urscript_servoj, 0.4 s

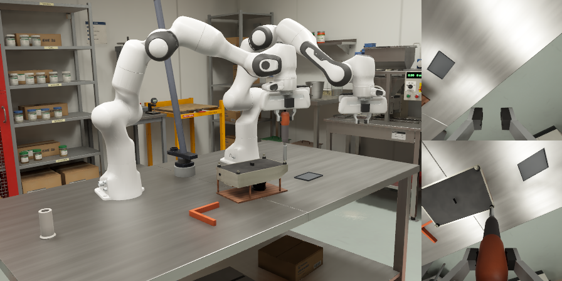R joints 27 22 25 95 -10 65 82, 498 131 1062, 0 0 -100, 47 88 0, 34. L joints 7 10 -25 120 5 51 -67, 599 535 1010, 0 0 -100, 71 71 0, 24. Camera 1541 -1150 1297, -75 64 -19, 65 76 -3
servoj([0.4634, 0.3914, 0.4414, 1.6566, -0.1822, 1.1341, 1.4389]) # right
rq_move(146) # right
servoj([0.1148, 0.1680, -0.4405, 2.0955, 0.0933, 0.8975, -1.1673]) # left
rq_move(180) # left

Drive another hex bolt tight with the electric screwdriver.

servoj([0.4638, 0.3946, 0.4398, 1.6684, -0.1850, 1.1163, 1.4414]) # right
rq_move(254) # right
